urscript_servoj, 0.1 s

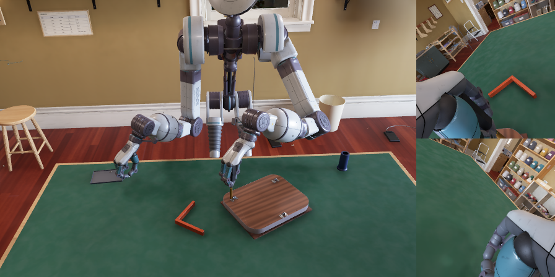R joints 21 0 31 124 -11 -84 17, 510 -514 791, 4 -3 -100, 64 -77 5, 0, tips 25 48 133, 28 68 135, 9 55 79. L joints 63 22 -45 108 37 -79 15, 698 -48 912, 3 -3 -100, -77 64 -4, 22, tips 23 -38 153, 34 -81 154, 9 -81 154. Torso joints 476. Base. Camera 1793 -144 1795, -85 0 -53, 2 100 -3
servoj([0.3633, 0.0084, 0.5434, 2.1670, -0.1843, -1.4665, 0.3044]) # right
rq_move(255) # right
set_thumb([0.025, 0.048, 0.133]) # right
set_index([0.028, 0.068, 0.135]) # right
set_middle([0.009, 0.055, 0.079]) # right
servoj([1.1049, 0.3914, -0.7911, 1.8901, 0.6482, -1.3795, 0.2694]) # left
rq_move(207) # left
set_thumb([0.023, -0.038, 0.153]) # left
set_index([0.034, -0.081, 0.154]) # left
set_middle([0.009, -0.081, 0.154]) # left
set_torso([0.476])
set_base([0.000, 0.000, 0.0000])

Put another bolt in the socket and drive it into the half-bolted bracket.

servoj([0.3327, 0.0618, 0.5430, 2.1578, -0.0216, -1.4350, 0.1987]) # right
rq_move(254) # right
set_thumb([0.026, 0.051, 0.132]) # right
set_index([0.028, 0.063, 0.133]) # right
servoj([1.1054, 0.3916, -0.7908, 1.8919, 0.6479, -1.3807, 0.2702]) # left
rq_move(239) # left
set_thumb([0.025, -0.064, 0.144]) # left
set_index([0.032, -0.068, 0.150]) # left
set_middle([0.008, -0.070, 0.150]) # left
set_base([0.000, 0.000, 0.0001])
